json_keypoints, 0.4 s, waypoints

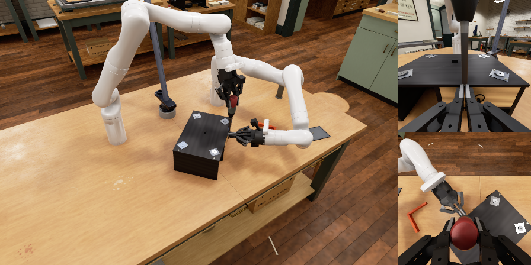R 446 100 320, 41 1 -91, 1 -100 -1, 35. L 465 116 134, -74 -64 -18, -65 76 0, 2. Camera 1112 -519 932, -62 42 -66, 54 84 2
{"right": {"points": [396.0, 98.9, 428.9, 445.4, 127.8, 319.9, 445.7, 72.6, 319.4]}, "left": {"points": [554.6, 193.5, 155.5, 458.0, 124.7, 134.1, 472.5, 108.0, 134.1]}}

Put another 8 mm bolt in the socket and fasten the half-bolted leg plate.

{"right": {"points": [398.2, 99.6, 423.0, 447.6, 123.8, 314.0, 447.9, 77.9, 313.6]}, "left": {"points": [555.4, 193.6, 139.3, 458.0, 123.0, 132.6, 471.3, 107.7, 132.6]}}
